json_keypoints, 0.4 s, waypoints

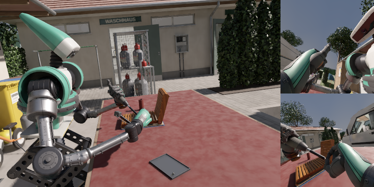R 457 -60 130, -6 92 -38, 79 28 55, 0, tips 18 41 106, 19 53 108, 7 45 62, -10 43 56, -22 42 51. L 301 -26 262, -62 -78 6, -49 33 -80, 0, tips 67 -94 79, 22 -45 79, 5 -41 77, -11 -38 75, -29 -44 76. Base. Camera 358 -1040 481, 12 97 -22, 99 -14 -9
{"right": {"points": [464.9, -171.2, 175.5, 449.4, -63.2, 124.6, 465.1, -57.6, 135.6], "thumb": [17.8, 40.7, 105.9], "index": [19.0, 52.7, 107.5], "middle": [6.8, 45.1, 62.4], "ring": [-10.3, 43.3, 56.0], "little": [-21.8, 41.9, 51.3]}, "left": {"points": [375.1, 68.1, 254.8, 295.9, -22.6, 253.6, 305.8, -29.2, 269.7], "thumb": [66.8, -94.4, 79.3], "index": [21.9, -45.3, 78.9], "middle": [4.7, -40.9, 76.8], "ring": [-11.3, -37.7, 74.8], "little": [-28.6, -43.7, 76.1]}, "base": [0.0, 0.0, 0.000]}

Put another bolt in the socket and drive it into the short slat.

{"right": {"points": [474.4, -167.2, 182.8, 447.4, -64.5, 126.0, 463.5, -56.8, 136.0], "thumb": [21.0, 57.2, 94.4], "index": [23.0, 37.0, 96.1], "middle": [6.7, 44.9, 63.2], "ring": [-10.4, 43.5, 55.6], "little": [-21.2, 41.1, 51.4]}, "left": {"points": [376.0, 67.2, 254.4, 296.2, -22.9, 253.4, 306.0, -29.6, 269.5], "thumb": [65.2, -95.5, 78.9], "index": [22.2, -45.8, 74.8], "middle": [4.9, -41.7, 72.5], "ring": [-11.3, -37.7, 70.8], "little": [-28.6, -43.3, 74.5]}, "base": [0.0, -0.1, 0.000]}
